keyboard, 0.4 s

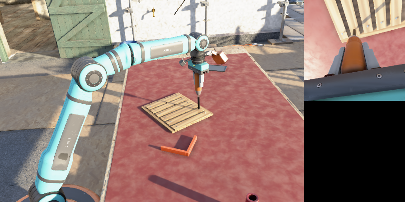R 188 655 1303, 2 100 -1, -49 2 87, 34. Base. Camera 832, -4 49 87, 100 8 0

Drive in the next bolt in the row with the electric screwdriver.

> f4 x10
